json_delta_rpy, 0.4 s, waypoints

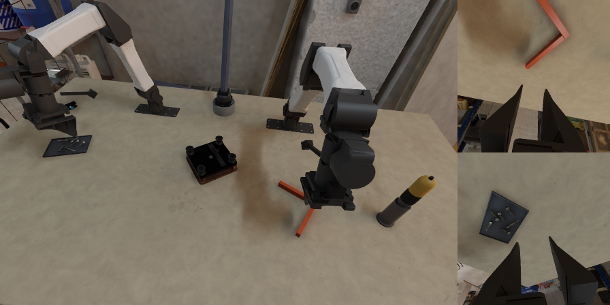R 370 -453 121, 21 -11 -97, 44 90 -1, 52. L 509 328 129, 31 5 -95, -11 99 1, 38. Camera 841 160 618, -68 -11 -73, -17 99 1

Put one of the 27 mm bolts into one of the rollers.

{"right": {"position": {"x": -38.0, "y": -54.3, "z": 3.7}, "rotation": {"roll": 0.3, "pitch": 0.8, "yaw": -11.1}}, "left": {"position": {"x": -0.3, "y": -0.2, "z": 0.3}, "rotation": {"roll": 0.0, "pitch": 0.1, "yaw": 0.0}}}
